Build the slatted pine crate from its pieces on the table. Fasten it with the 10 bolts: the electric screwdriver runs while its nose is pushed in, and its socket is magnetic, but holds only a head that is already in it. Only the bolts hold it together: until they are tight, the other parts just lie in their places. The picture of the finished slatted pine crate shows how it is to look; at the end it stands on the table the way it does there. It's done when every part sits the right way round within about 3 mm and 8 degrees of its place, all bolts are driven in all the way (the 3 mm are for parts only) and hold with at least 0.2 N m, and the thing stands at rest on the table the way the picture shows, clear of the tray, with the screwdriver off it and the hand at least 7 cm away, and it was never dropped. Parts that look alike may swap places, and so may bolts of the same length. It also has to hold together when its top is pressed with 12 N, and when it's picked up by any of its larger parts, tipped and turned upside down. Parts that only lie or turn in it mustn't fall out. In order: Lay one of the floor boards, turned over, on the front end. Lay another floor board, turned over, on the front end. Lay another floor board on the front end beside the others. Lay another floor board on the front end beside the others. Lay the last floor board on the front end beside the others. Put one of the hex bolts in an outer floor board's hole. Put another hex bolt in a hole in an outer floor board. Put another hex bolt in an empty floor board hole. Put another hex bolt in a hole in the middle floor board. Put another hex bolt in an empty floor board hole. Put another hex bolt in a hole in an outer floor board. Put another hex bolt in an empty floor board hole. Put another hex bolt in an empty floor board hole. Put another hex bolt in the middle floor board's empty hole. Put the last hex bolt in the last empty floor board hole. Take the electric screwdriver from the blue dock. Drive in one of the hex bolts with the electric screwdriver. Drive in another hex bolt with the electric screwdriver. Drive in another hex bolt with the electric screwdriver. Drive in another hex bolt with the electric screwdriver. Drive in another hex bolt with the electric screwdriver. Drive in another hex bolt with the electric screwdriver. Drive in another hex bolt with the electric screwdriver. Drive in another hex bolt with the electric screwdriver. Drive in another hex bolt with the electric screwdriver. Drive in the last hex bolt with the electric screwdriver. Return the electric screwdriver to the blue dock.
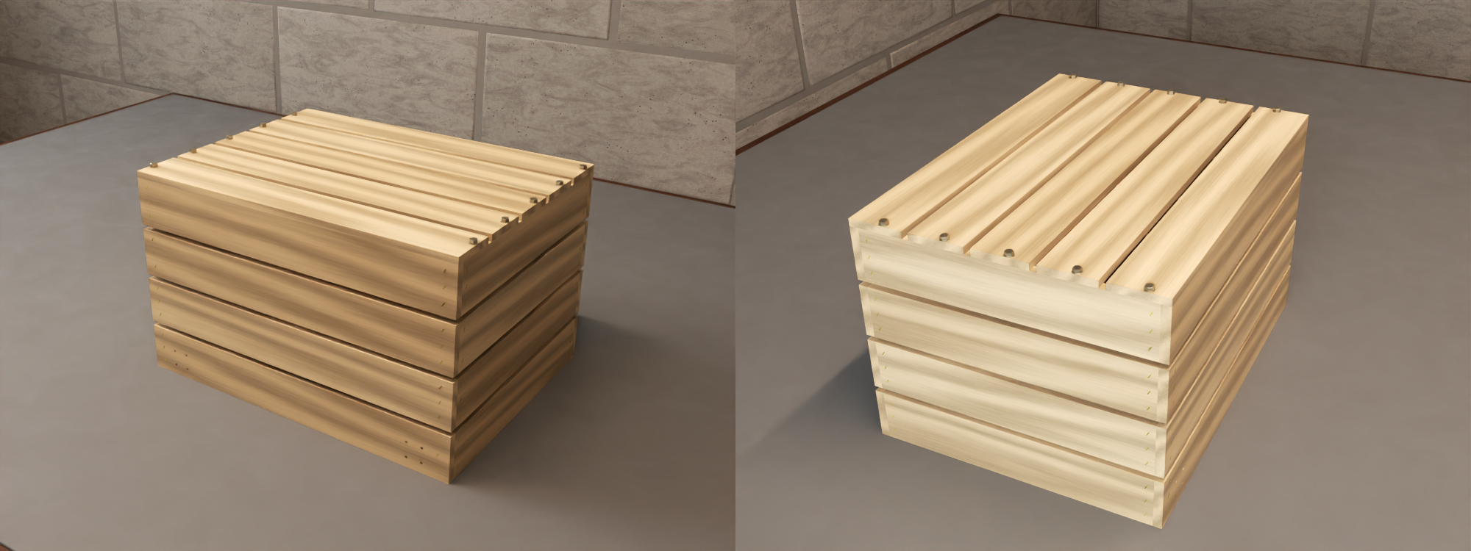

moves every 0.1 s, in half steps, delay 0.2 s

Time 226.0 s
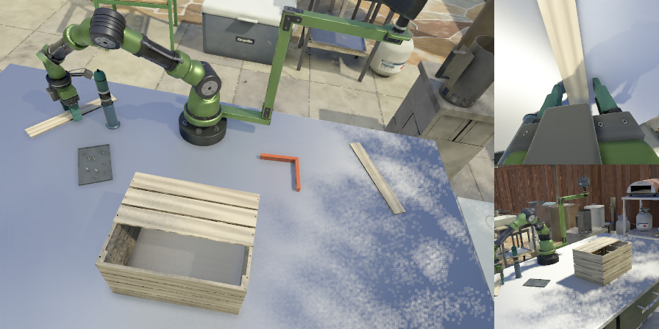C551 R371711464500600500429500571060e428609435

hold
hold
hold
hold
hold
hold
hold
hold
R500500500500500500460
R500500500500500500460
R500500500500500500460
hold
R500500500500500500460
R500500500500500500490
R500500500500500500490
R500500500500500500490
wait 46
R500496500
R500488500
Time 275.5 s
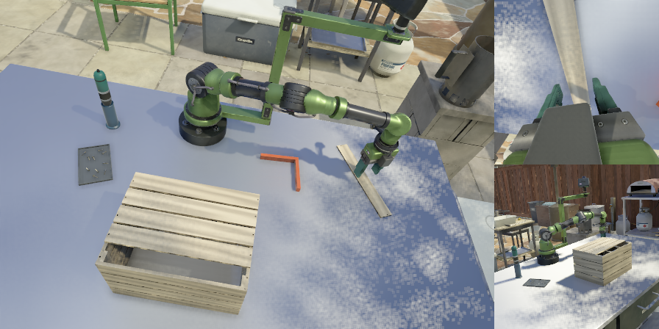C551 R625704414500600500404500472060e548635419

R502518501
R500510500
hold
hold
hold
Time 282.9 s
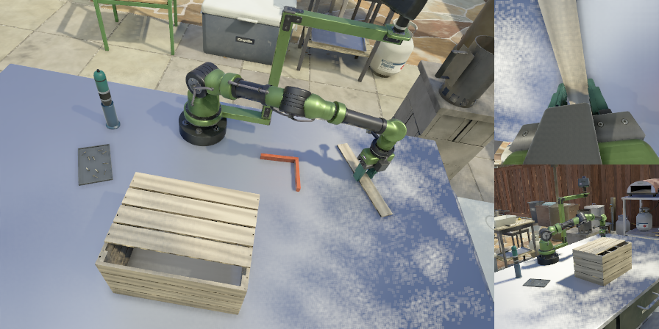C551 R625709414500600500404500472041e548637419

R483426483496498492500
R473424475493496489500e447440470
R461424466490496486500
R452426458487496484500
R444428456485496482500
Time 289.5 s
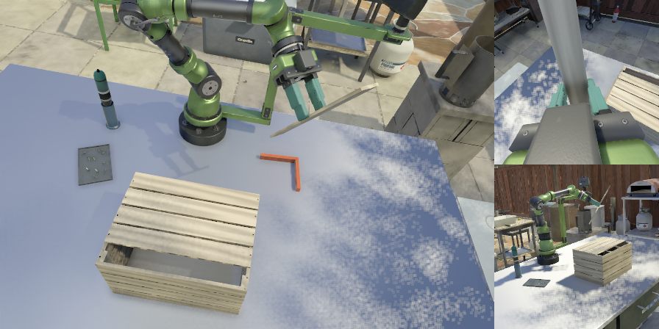C551 R547611373540554426415493448041e448593433

R451532424509492540500
R448532421511490540500
R444534421514490537500e522504470
R441534424515488535500
R437534427515486533500
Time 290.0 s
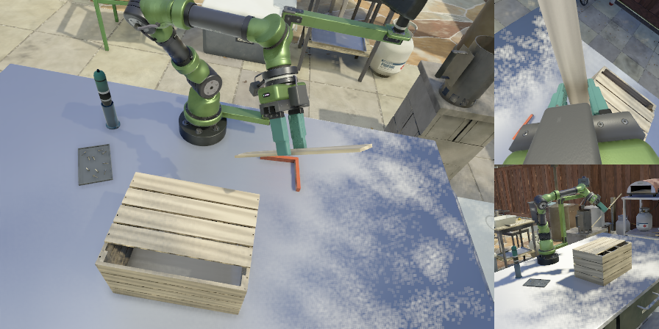C551 R534620353524571434425470440041e453592429

R433536432518484532500
R432540436519482529500
R431542440520482527500
R431546444521482523500e512530451
R432550447524480522500
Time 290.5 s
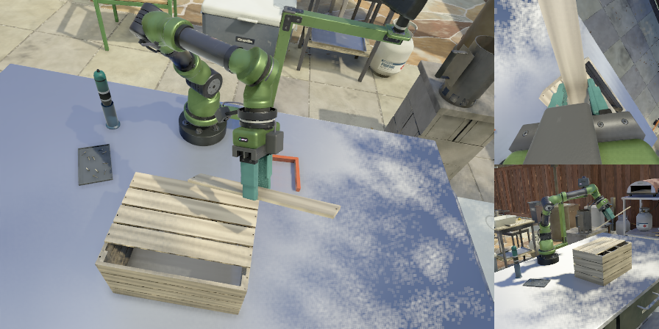C551 R517630335509586450445463425041e458596420

R431554451523478519500
R430554454524478515500
R424554457525478514500
R426552459524478511500
R430550463521478508500
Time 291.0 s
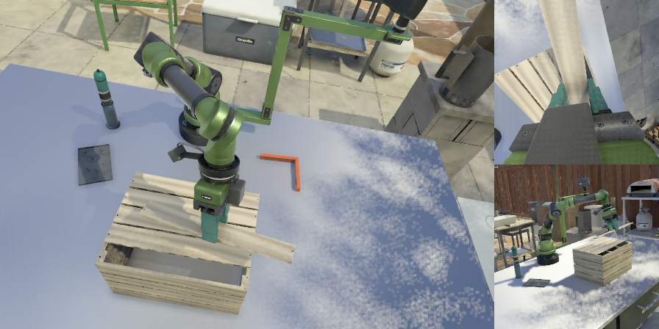C551 R498644321501596472467474409041e462604407

R442548468519482505500
R453544472514486503500
R466538477510490502500
R481530482506494502500
R492524486
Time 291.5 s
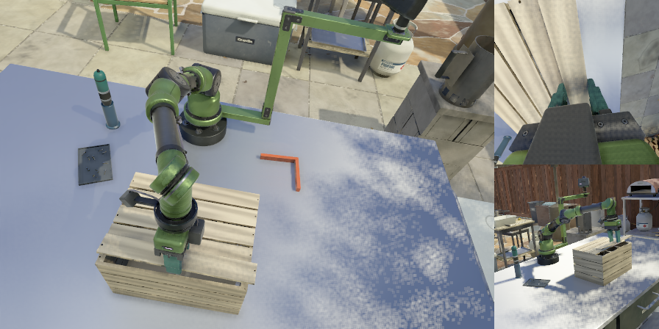C551 R482657313499599489483489402041e469617394

R496516492500498500500
R500508496
hold
R501500498
hold
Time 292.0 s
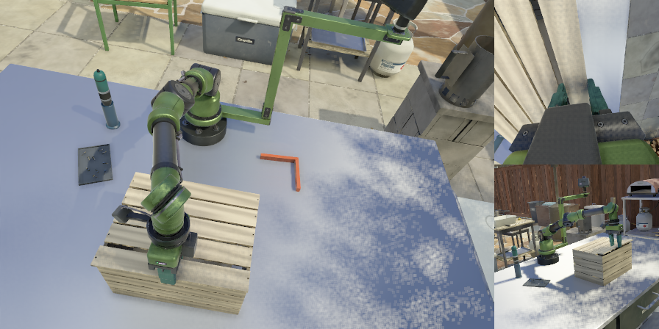C551 R480662310499600491486491401041e472623390

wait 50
R500502500
R500504500
R499506502
R499508502
R500508500500502500500
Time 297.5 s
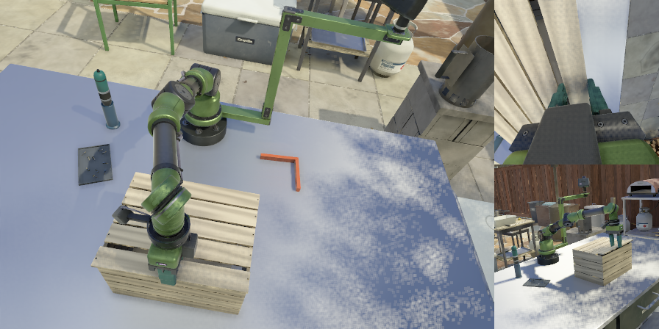C551 R480662310499600491486491401041e472623390

R500506500
R500504500
hold
hold
hold
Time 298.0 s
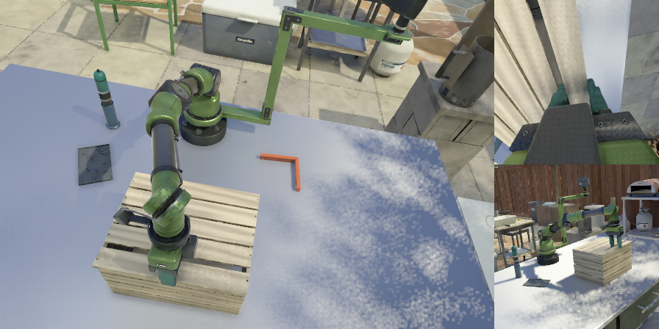C551 R480664310499600491485491401041e470623391

hold
hold
R500500500500500500514
R500500500500500500506
hold
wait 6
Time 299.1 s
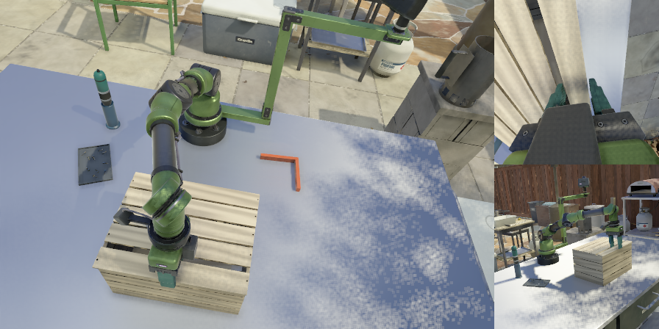C551 R480664310499600491485491401047e470623391

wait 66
R500498500
R500494500
R501490498
R500488496496500500500
R498490493493498502500
R499492491493498502500
R499498491496500500500
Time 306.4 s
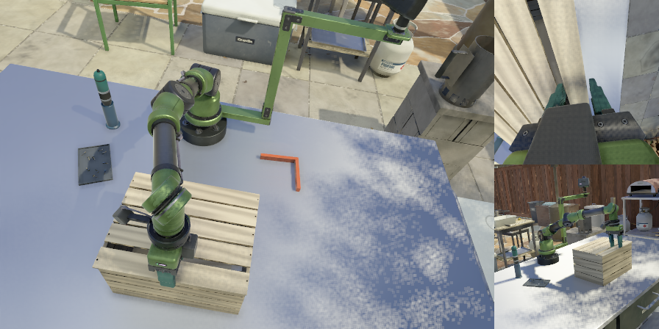C551 R480662310499600490485490402047e471622391

R500500496
R501500498498500499500
R500500500
R500500500500500500460
R500500500500500500460
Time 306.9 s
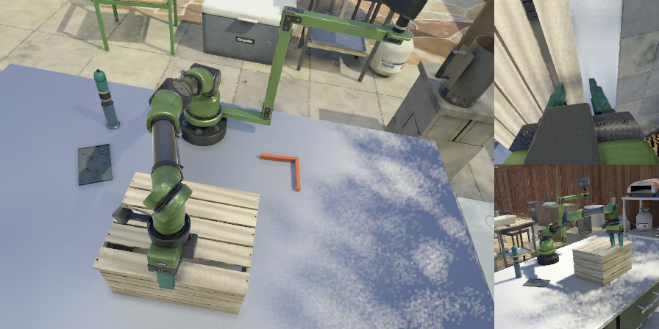C551 R480661308498599486486486402047e470622391

R500500500500500500460
hold
hold
R500500500500500500471
hold
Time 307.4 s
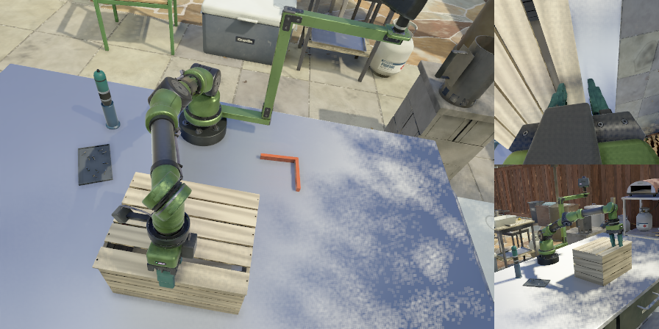C551 R480661308498599486486486402035e470621391

hold
R500502500
R500506500
R500510500
R500512500e490508498
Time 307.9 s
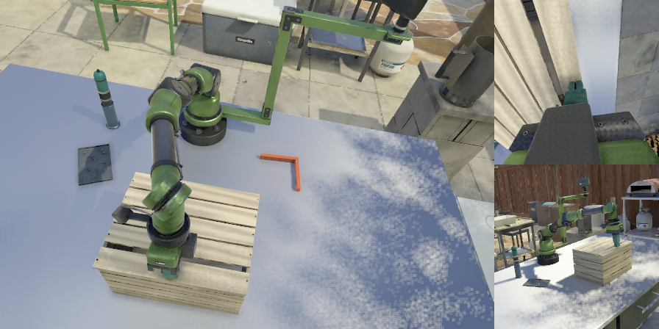C551 R480661308498599486486486402001e470621391

R500510500
R500508500
R500510500
R499510502
hold
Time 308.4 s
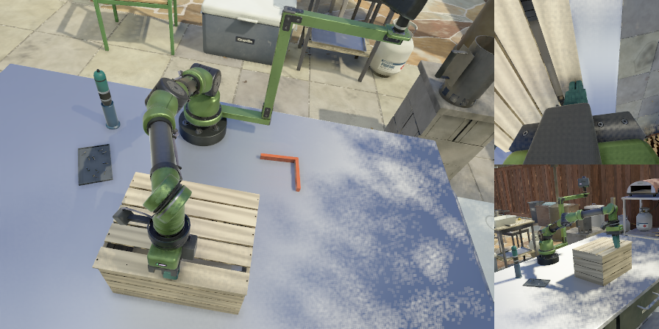C551 R480663308498599486486486402001e468622392

R500510504
R502510507
R502510507
R500510504
R502510507
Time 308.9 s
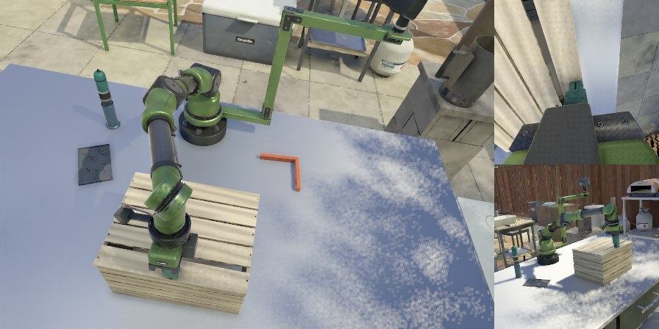C551 R480663309498599486486485402001e467621392

R502510507
R500508504
R500508504
hold
hold
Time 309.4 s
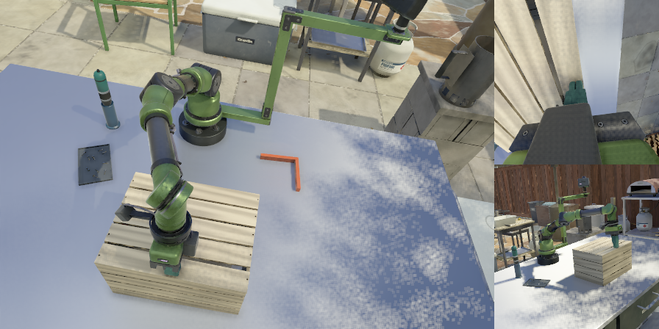C551 R480663310498599485486485402001e465620393

hold
hold
hold
hold
hold
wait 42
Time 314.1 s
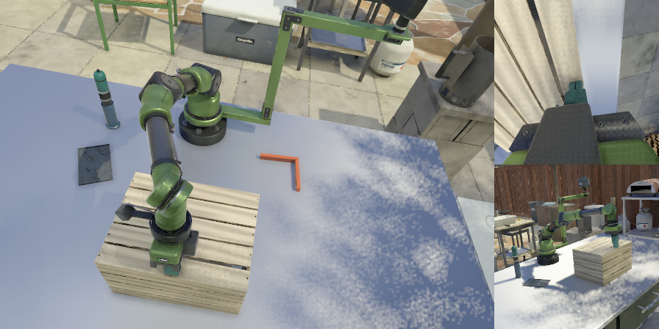C551 R480663310498599485486485402001e465620394

hold
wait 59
R500508504
hold
hold
R501506503
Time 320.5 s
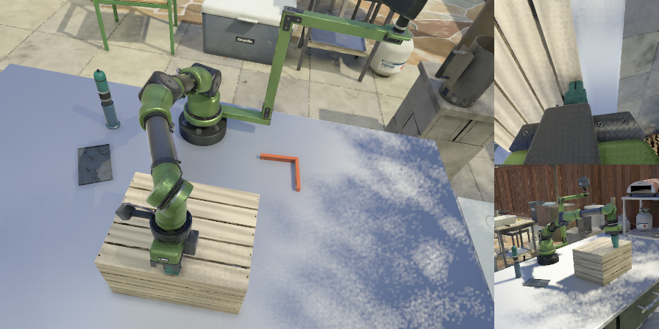C551 R480663311498599486486486402001e465620394

hold
hold
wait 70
R499500502
R499494504
R490480505502504501500
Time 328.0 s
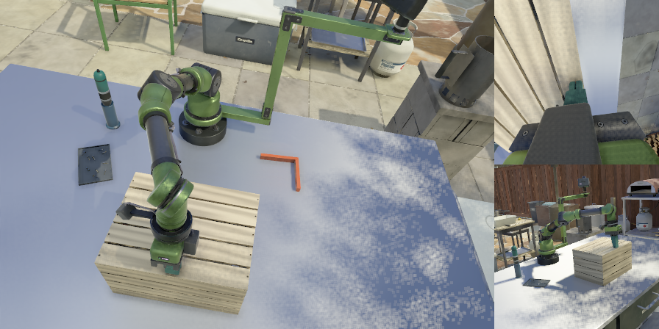C551 R480663311498599485486485402001e464620394

R480468508500508500500
R465458513500514500500
R451452518502520501509
R435450525502528501500
R422456533502532501500
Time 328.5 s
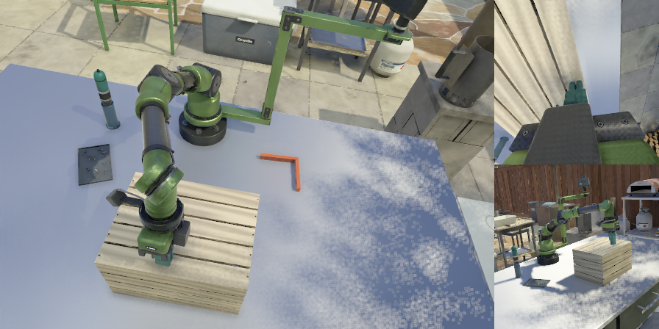C551 R475656313497599487478486403001e464617396

R415468539504534501500
R417482544504534501500e455482534
R415498549502534501500
R416512552502536501500
R419524557504536501500
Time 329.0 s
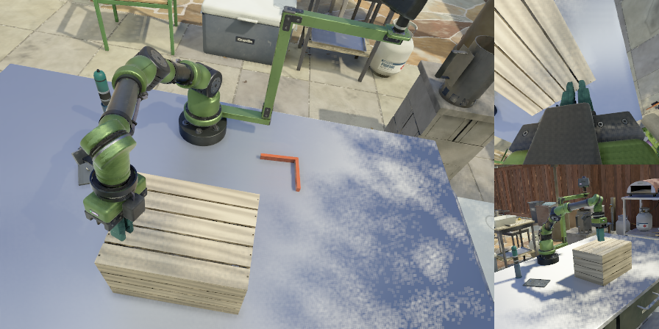C551 R454647323493599490451488414010e457611403

R422532560504534500500
R423536563503534499500e445494556
R425538564502536501500
R428538567504536501500
R431536570504534501500
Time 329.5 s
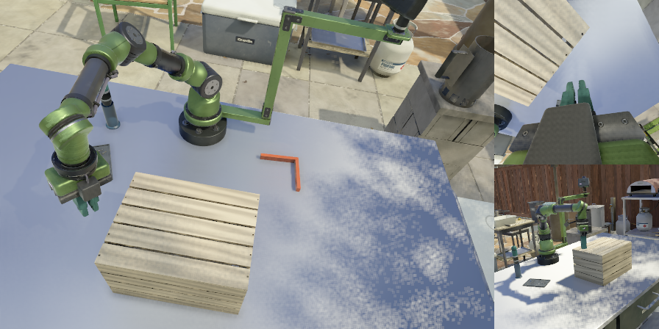C551 R432655339490599495425489434010e442607418

R434536574504534501500e479484556
R438536575502536501500e497474552
R442538576503536499500e512466547
R445538580503534499500e526462538
R448538583504534501500e536460529
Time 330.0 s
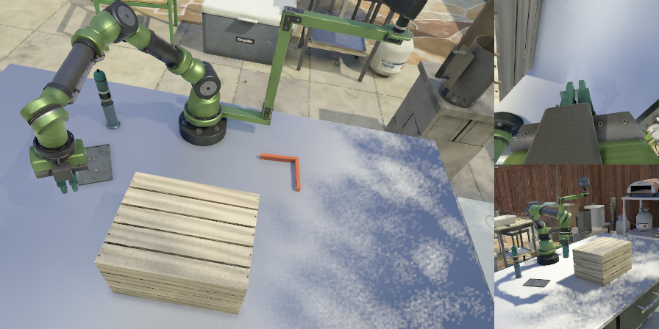C551 R414665359489599501408490462010e435603433

R453538585504536501500e539464521
R457540586502536501500
R460540590502534501500
R464542591504534501500e527480508
R470542591504534501500e528484500
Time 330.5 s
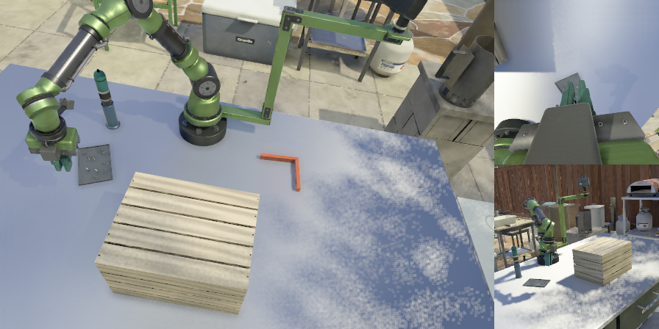C551 R401676381490599506401490494010e443594441

R475542591504536501500e523488500
R479542590502534501500e516492497
R484544582502530501500e511496493
R489546570503524499500e502502490
R493542553503518499500
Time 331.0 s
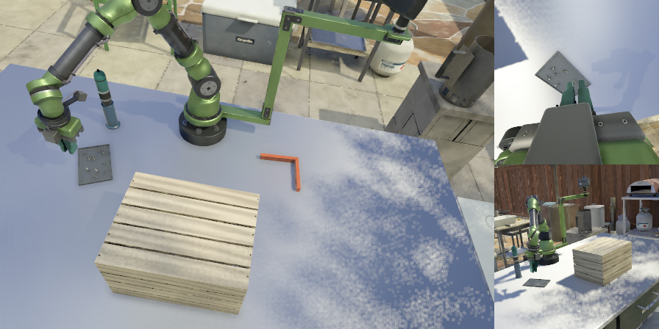C551 R394687406492599511404489525010e449590442

R497536537502514501500e496506488
R499528521
R501520509e499504487
hold
R500502500
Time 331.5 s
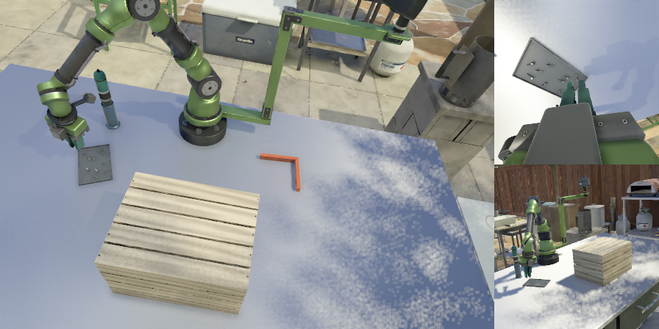C551 R393697417494599514408489537010e449591440

hold
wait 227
R500504504501502498500
R502514511501506492500
R506526519500510487500e480514490
R507536526499512485500
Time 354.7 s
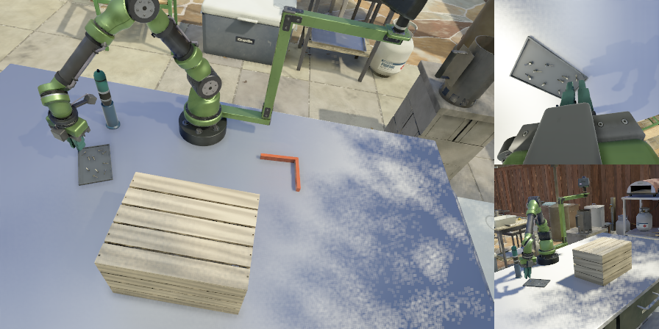C551 R393698417495599514408490538010e448591439

R507536526499512485500
R504530518e480516490
R504524508
R503518503500500500500
R501512503e498506489
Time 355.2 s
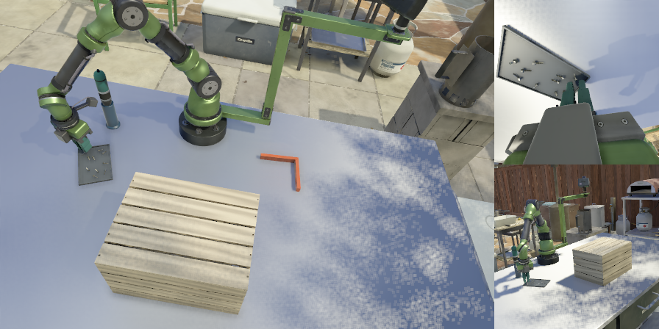C551 R394707423507599514411500546010e442596437

R500508500
R500504500
hold
hold
hold
hold
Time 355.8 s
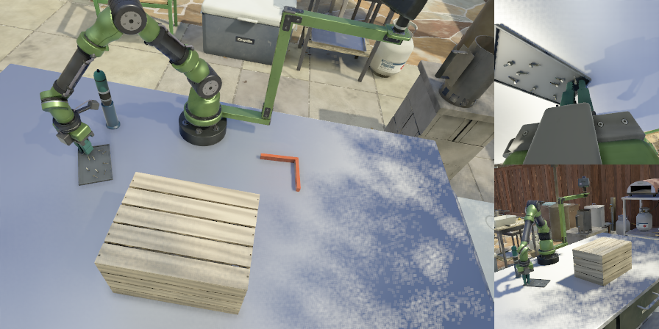C551 R395709423507599514411500546010e442597435

hold
hold
hold
hold
hold
hold
hold
hold
hold
hold
R500500500500500500490
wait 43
R500496500
R501488498
R503478493502496501500
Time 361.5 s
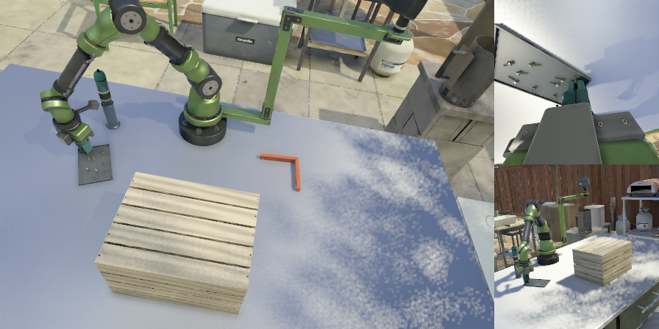C551 R395709423507599514411500546006e442597435

R506468485503492503500
R510458474504484506500
R513450460505476508500
R521446444508466512500
R529444430511460515500
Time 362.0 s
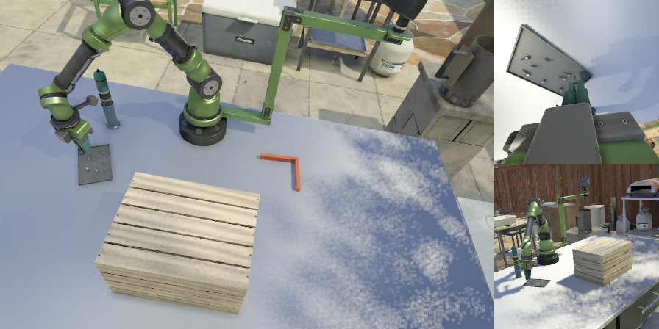C551 R396701419502599516407496538006e447594435

R534446421513454516500
R537446418513452518500
R543446420513452518500
R547446421513452518500
R550446423512452519500
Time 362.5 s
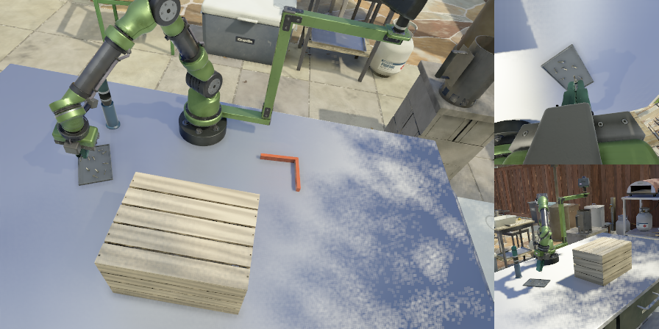C551 R405686399480595523402480497006e460588432

R555448427512454519500
R558448432512454519500
R559446434514454520500
R564446437514454520500
R568446438511454521500
